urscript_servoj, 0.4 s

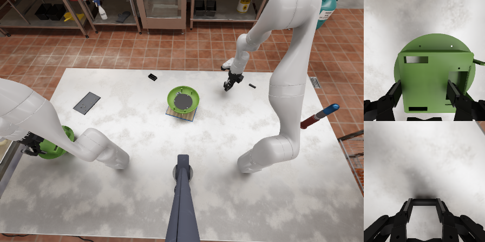R joints 12 44 12 97 -13 39 50, 548 -288 33, 0 0 -100, 69 -73 0, 47. L joints -61 27 28 124 -22 34 18, 112 673 90, 0 1 -100, 100 -7 0, 80. Camera -98 2 805, 44 1 -90, 3 -100 0
servoj([0.2137, 0.7766, 0.2067, 1.7008, -0.2303, 0.6879, 0.8728]) # right
rq_move(114) # right
servoj([-1.0578, 0.4643, 0.4843, 2.1625, -0.3832, 0.5866, 0.3123]) # left
rq_move(17) # left

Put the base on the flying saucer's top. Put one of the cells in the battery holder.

rq_move(142) # right
servoj([-0.9934, 0.3359, 0.4008, 2.2784, -0.2468, 0.5610, 0.5041]) # left
rq_move(57) # left
